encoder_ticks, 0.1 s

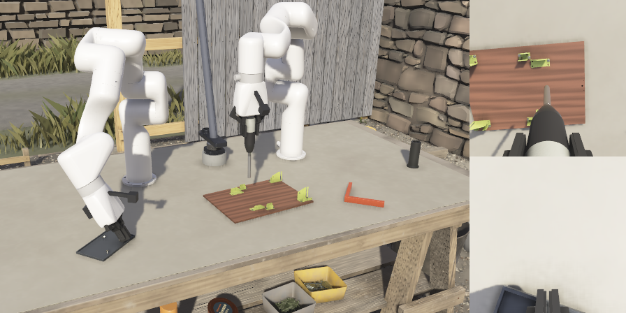R joints -21 19 -11 130 51 43 -131, 483 -494 36, 26 41 -87, 85 -53 0, 2. L joints 54 12 -9 94 2 74 45, 429 -60 281, 0 0 -100, 0 -100 0, 34. Camera 1772 -748 765, -84 40 -36, 43 91 1
1813,2265,1927,3527,2630,2542,563,2,2668,2179,1948,3119,2067,2893,2565,34

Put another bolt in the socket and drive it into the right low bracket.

1824,2238,1919,3530,2604,2556,617,0,2668,2178,1948,3118,2067,2895,2565,20
